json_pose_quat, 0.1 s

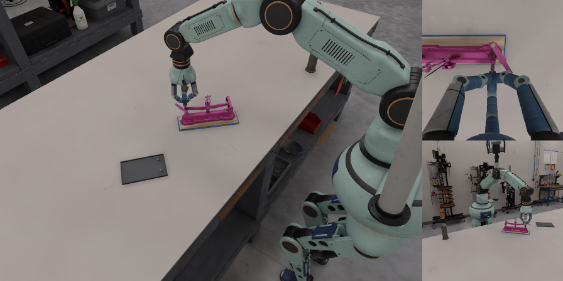R 618 110 92, 0 0 -100, 96 28 0, 0, tips 0 -7 143, 5 2 141, -5 1 141. Base. Camera -14 779 836, 42 -55 -73, -80 -60 -1
{"arm": {"position": [0.618, 0.110, 0.092], "rotation": [0.001, -0.599, -0.801, -0.001], "gripper": 0.000, "thumb": [0.000, -0.007, 0.143], "index": [0.005, 0.002, 0.141], "middle": [-0.005, 0.001, 0.141]}, "base": [0.000, 0.000, 0.000]}

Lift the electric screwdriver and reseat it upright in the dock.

{"arm": {"rotation": [0.002, -0.598, -0.801, 0.000], "gripper": 0.026, "thumb": [0.000, 0.014, 0.127], "index": [-0.021, -0.012, 0.118], "middle": [0.022, -0.013, 0.118]}}
